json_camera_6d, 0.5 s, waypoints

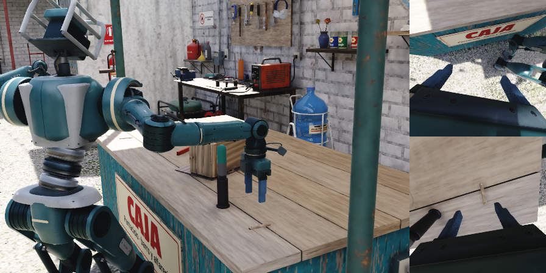R 157 177 1319, 2 97 25, 38 22 -90, 74. L -655 -117 1926, 38 90 23, 1 24 -97, 109. Base. Camera 599, -3 -97 -24
{"right": {"position": [0.157, 0.177, 1.319], "rotation": [0.926, -0.115, 0.360, 0.377, 0.220, -0.900], "gripper": 0.074}, "left": {"position": [-0.655, -0.117, 1.926], "rotation": [0.926, -0.370, -0.077, 0.014, 0.238, -0.971], "gripper": 0.109}, "base": [0.000, 0.000, 0.000]}

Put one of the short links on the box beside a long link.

{"right": {"position": [0.157, 0.209, 1.314], "rotation": [0.924, -0.120, 0.364, 0.382, 0.213, -0.899], "gripper": 0.074}, "left": {"position": [-0.655, -0.118, 1.926], "rotation": [0.926, -0.370, -0.078, 0.014, 0.239, -0.971], "gripper": 0.109}, "base": [0.000, 0.000, 0.000]}
